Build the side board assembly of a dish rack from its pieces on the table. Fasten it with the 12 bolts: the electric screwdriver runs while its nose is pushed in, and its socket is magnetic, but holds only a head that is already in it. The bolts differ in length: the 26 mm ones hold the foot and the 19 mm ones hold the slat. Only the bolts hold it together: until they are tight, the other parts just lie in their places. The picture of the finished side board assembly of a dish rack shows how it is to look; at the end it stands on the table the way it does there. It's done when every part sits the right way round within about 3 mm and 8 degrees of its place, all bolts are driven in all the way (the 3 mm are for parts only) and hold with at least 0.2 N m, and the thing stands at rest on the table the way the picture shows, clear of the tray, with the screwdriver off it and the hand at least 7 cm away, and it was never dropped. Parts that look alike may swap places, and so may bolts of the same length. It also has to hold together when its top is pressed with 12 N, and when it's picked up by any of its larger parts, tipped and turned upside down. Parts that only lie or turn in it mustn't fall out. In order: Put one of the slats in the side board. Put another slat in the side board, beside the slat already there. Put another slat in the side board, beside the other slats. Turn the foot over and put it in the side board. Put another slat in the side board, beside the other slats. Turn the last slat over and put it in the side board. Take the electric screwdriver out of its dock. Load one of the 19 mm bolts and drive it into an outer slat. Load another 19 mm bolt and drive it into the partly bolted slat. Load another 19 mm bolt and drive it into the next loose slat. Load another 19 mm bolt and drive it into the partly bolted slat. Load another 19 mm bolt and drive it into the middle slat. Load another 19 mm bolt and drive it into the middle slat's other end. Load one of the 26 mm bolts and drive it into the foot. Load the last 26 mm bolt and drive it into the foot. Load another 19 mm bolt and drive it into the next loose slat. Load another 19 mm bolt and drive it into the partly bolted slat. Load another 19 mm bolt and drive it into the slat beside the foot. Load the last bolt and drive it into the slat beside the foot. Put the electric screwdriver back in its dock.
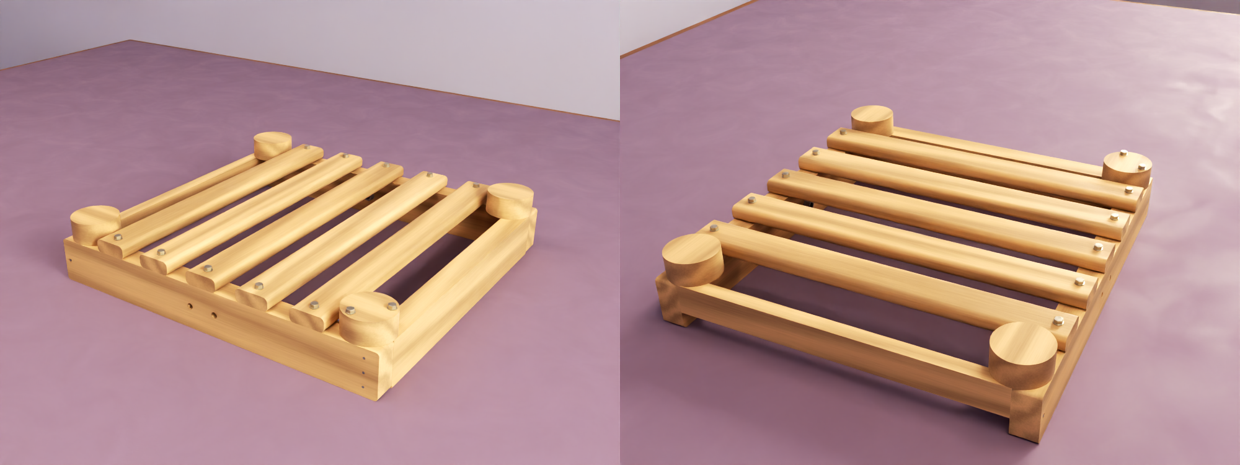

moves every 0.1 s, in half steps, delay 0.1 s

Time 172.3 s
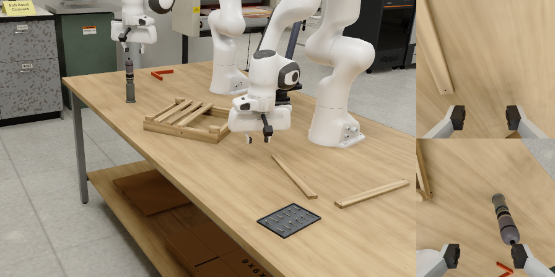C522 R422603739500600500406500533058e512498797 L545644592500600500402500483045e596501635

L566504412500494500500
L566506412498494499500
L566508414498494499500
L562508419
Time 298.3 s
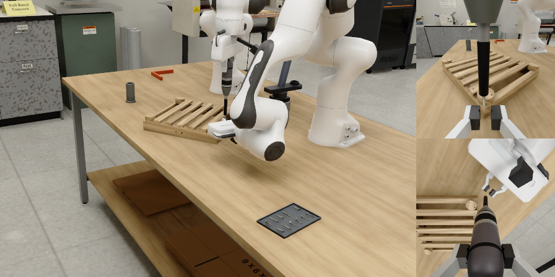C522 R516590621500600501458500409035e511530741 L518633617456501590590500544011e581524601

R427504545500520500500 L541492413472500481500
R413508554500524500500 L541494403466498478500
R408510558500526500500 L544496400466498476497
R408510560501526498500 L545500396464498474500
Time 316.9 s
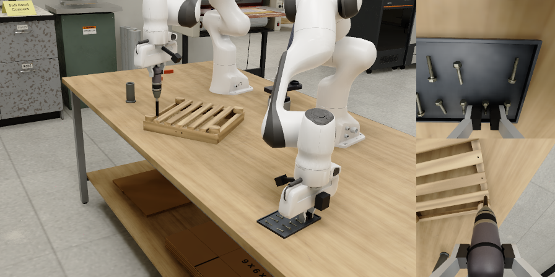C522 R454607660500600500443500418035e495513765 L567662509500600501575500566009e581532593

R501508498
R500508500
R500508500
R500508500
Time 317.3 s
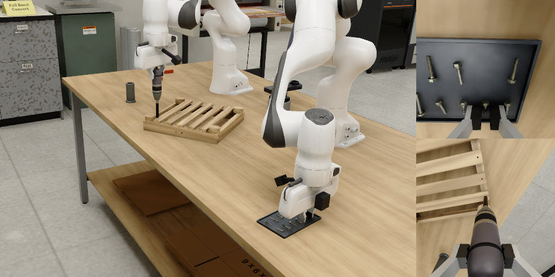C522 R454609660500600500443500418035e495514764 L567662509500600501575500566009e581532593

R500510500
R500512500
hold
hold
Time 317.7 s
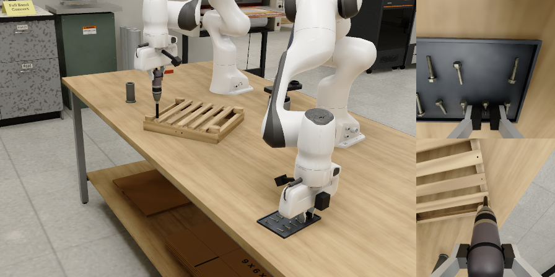C522 R454609660500600501443501418035e494514764 L567662509500600501575500566009e581532593

R502510501
hold
hold
hold
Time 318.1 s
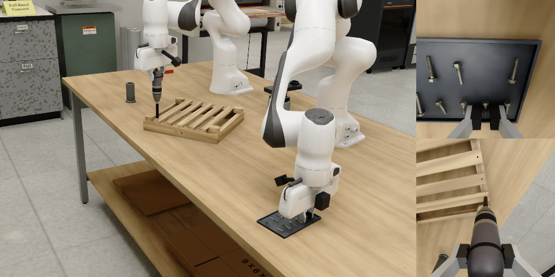C522 R454610660500600501443501418035e494514764 L567662509500600501575500566009e581532593

hold
hold
R500510500
hold
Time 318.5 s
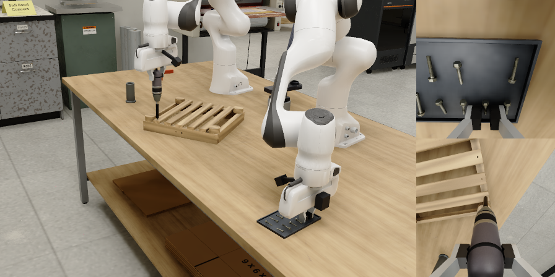C522 R454610660500600501443501418035e494514764 L567662509500600501575500566009e581532593

hold
hold
hold
hold
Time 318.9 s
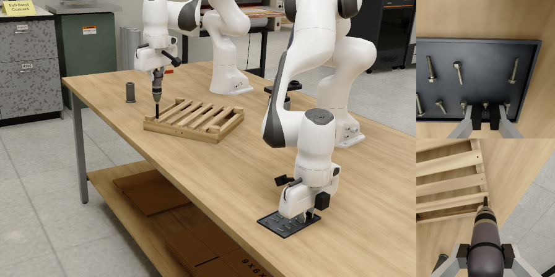C522 R454610660500600501443501418035e494515764 L567662509500600501575500566009e581532593

hold
hold
hold
R502510501
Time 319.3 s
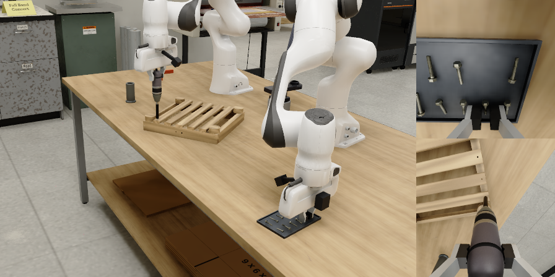C522 R454610660500600501443501418035e494515764 L567662509500600501575500566009e581532593

hold
hold
R500508500
hold
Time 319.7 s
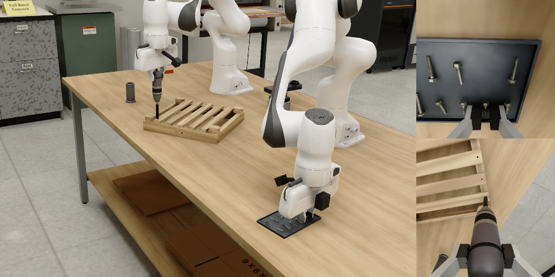C522 R454610660500600501443501418035e494515764 L567662509500600501575500566009e581532593

hold
hold
hold
hold
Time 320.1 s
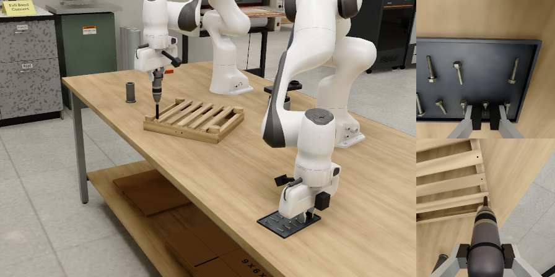C522 R454610660500600501443501418035e494515764 L567662509500600501575500566009e581532593

hold
hold
hold
hold
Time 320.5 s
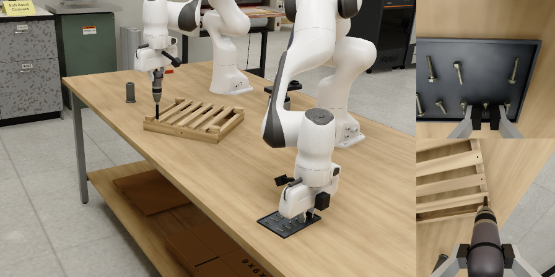C522 R454610660500600501443501418035e494515764 L567662509500600501575500566009e581532593

R500508500
L500500500500500500503
L500500500500500500503
L500500500500500500503
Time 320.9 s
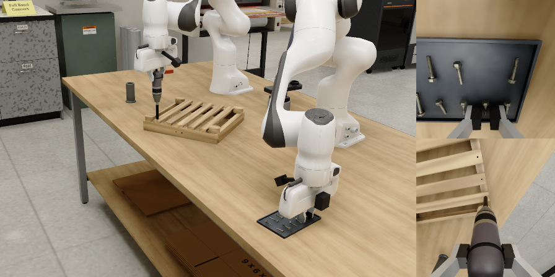C522 R454610660500600501443501418035e494515763 L567662509500600501575500566009e581532593

L500500500500500500503
L500500500500500500503
L500500500500500500503
L500500500500500500496
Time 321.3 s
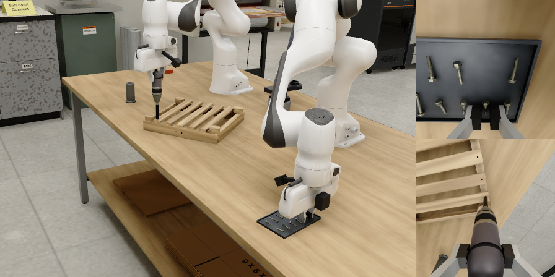C522 R454610660500600501443501418035e494515763 L567662509500600500575500566012e581532593

hold
L500500500500500500494
hold
R500508500
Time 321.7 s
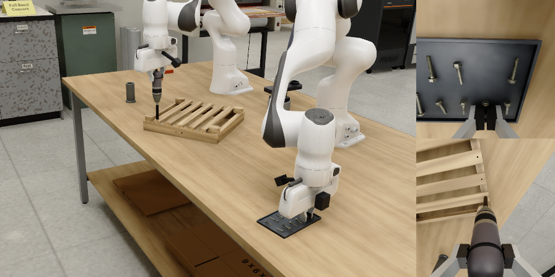C522 R454610660500600501443501418035e494515763 L567662509500600500575500566002e581532593

hold
R502508501
L500496500
L499490502
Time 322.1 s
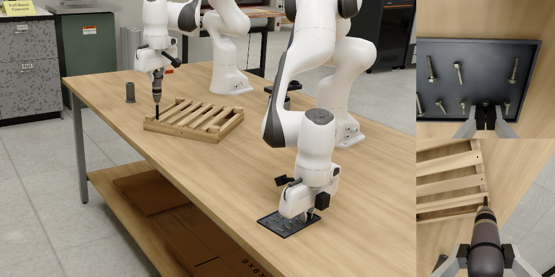C522 R454611660500600501443501418035e494515764 L567661509500600501575500566001e581532593

L495478509503500503500
R499508502 L490466521507502504500
L482454540515502507500
L470452562525504511500
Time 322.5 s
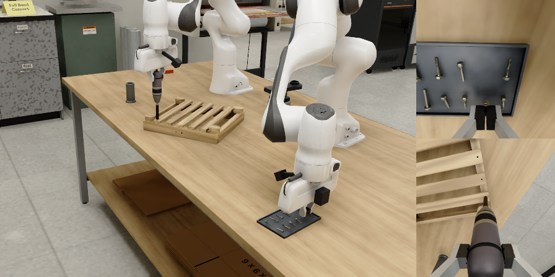C522 R454611660500600501443501418035e494515764 L566657511498600503575500566001e583529595

L464452578531506516500
R502508501 L461456591535506517500
L459460597537506519500
L457464598538506520500
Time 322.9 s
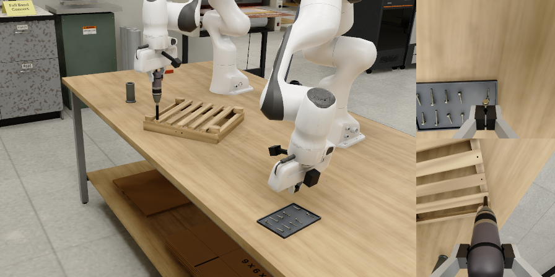C522 R454611660500600501443501418035e494515764 L559648526489597522578495562001e587520602

L456468600538506523500
R500508500 L455470601538506523500
L453472603538506523500
L455474601538506523500
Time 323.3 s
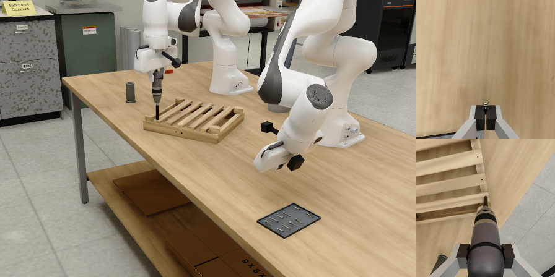C522 R454611660500600501444501417035e494515764 L550641547477586546582491557001e591515606

L456478600538506523500
L457478598537506524500
L455480598537504524500
R502508501 L456482597537504524500
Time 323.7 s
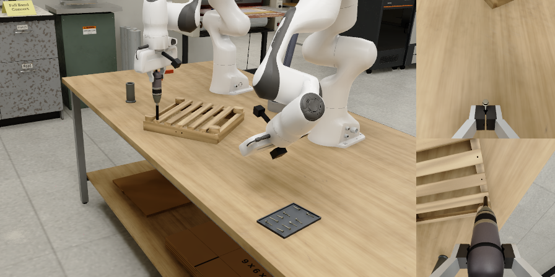C522 R454611660500600501443501418035e494515763 L539635571466563569586492550001e592514608

L457488598537504524500
L459490599537502524500
L459494599537502524500
R500510500 L457496598537502524500
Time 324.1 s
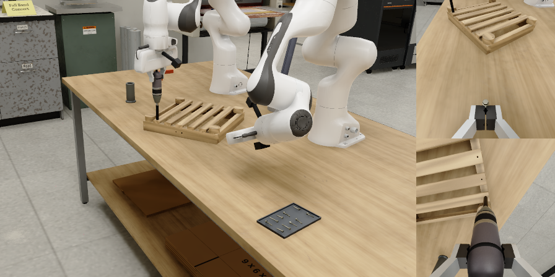C522 R454611660500600501443501418035e494515764 L531632589460541582589494546001e590515607

L457500598536502523500
L457504595533500523500
L462506584528500519500
L468506570522500514500
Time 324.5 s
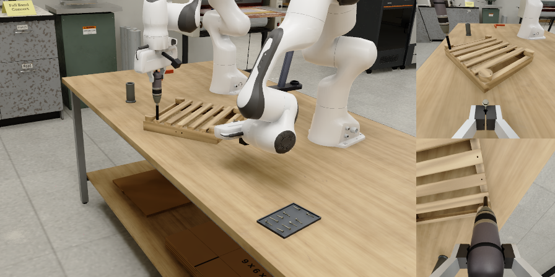C522 R454611660500600501443501418035e494515763 L522632609457513589590498544001e585520603

L477504551513498509500
L485502532
R502504501 L493500515
R502498501
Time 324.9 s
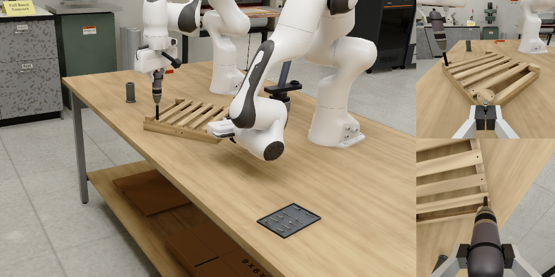C522 R454611660500600501443501418035e494515763 L517633620456500590590500544001e582524601

R500498500498498499500
R500500500498494499500
R500496500500492500500
R502486501
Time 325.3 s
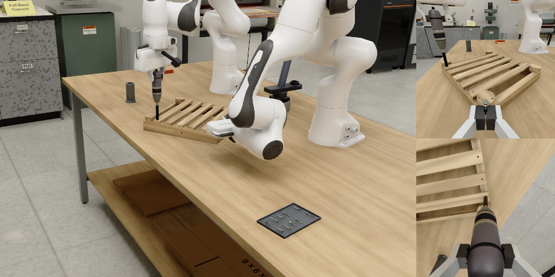C522 R454610660500600500445501416035e494515764 L517633621456500590590500544001e582524601

R502480501
R500480500
R500490500
hold
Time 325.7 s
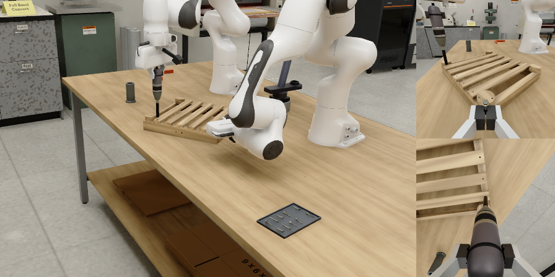C522 R454608660500600501447501415035e495514765 L517633621456500590590500544001e582524601

hold
hold
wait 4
R500492500
R501484498
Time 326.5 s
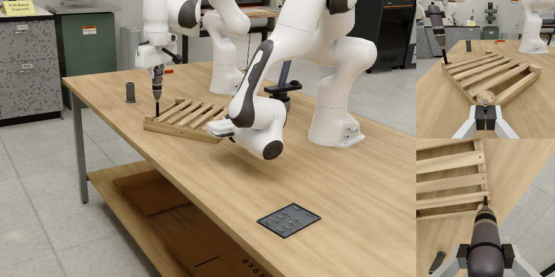C522 R454608660500600501446501416035e495514765 L517633621456500590590500544001e582524601

R512474492
R526466485500498500500
R546462471500496500500
R564464460500496500500
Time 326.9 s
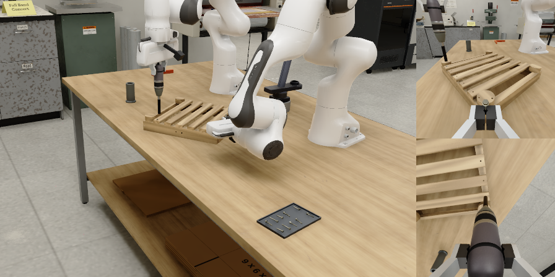C522 R457603659500600501447501415035e496513765 L517633621456500590590500544001e582524601

R580468453500494500500
R586468450500494500500
R588468447497494500500
R590470448498494499500
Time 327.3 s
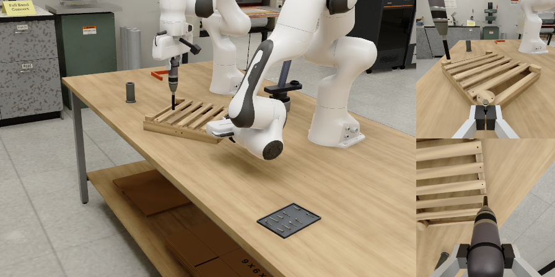C522 R472596650500600501450501413035e500513762 L517633621456500590590500544001e582524601

R591468447500492500500
R590468445500492500500
R590470445500494500500
R590470448497494500500
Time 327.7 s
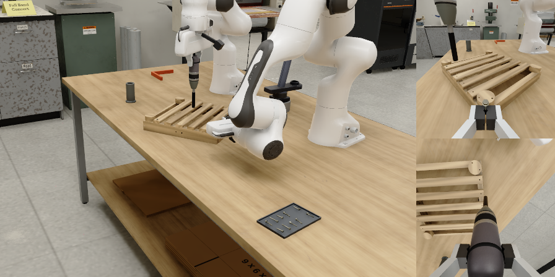C522 R491590638500600501454501411035e503517756 L517633621456500590590500544001e582524601

R586474450497494500500
R580476453500494500500
R565486461500496500500
R548494472500496500500
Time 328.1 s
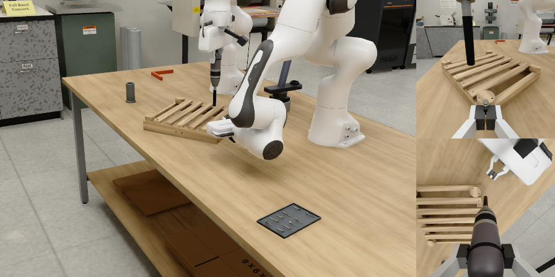C522 R511584627501600501458501409035e509524746 L517633621456500590590500544001e582524601

R527502484
R512508492
hold
hold
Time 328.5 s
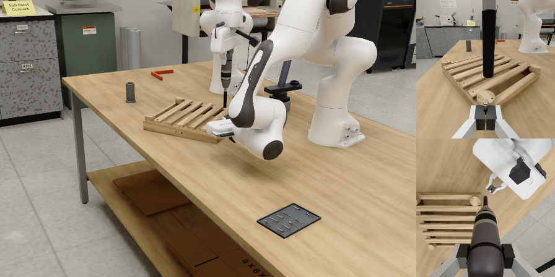C522 R516585624500600500459501409035e510527744 L517633621456500590590500544001e582524601

hold
hold
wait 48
R501504496
R504508490
